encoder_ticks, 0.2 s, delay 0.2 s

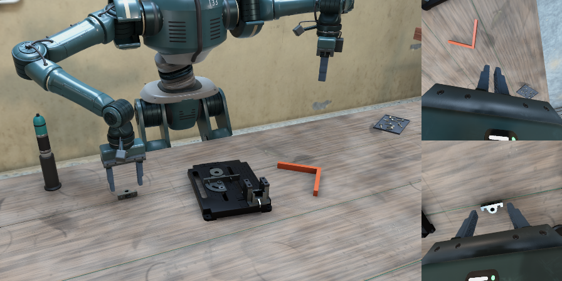R joints 67 64 -91 105 -106 72 42, 410 -318 46, 0 0 -100, 2 -100 0, 65. L joints 106 63 -96 111 -80 95 -82, 419 290 278, 1 0 -100, -78 63 -1, 12. Torso joints 398. Base. Camera 1364 -460 655, -82 34 -45, 38 92 0
2811,2774,1013,3240,845,2870,2531,65,3257,2767,954,3306,1134,3129,1115,12,398,0,0,2048

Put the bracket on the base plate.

2795,2755,981,3210,827,2825,2540,70,3256,2767,954,3307,1133,3128,1115,12,399,0,0,2048
